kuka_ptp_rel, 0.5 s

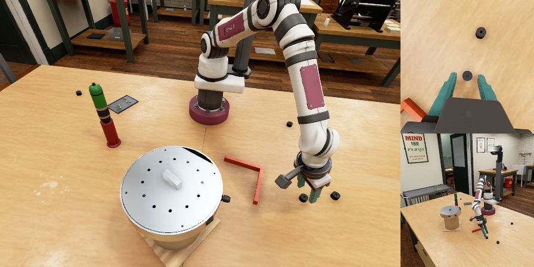R joints -31 51 86 15 53 -120, 364 313 45, -15 32 -94, 90 43 0, 39. Camera 715 33 552, -72 -6 -69, -13 99 5

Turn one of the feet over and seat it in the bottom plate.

PTP_REL {A1 5.41, A2 5.38, A3 -0.71, A4 14.56, A5 4.26, A6 -19.38}
GRIP(30.5)
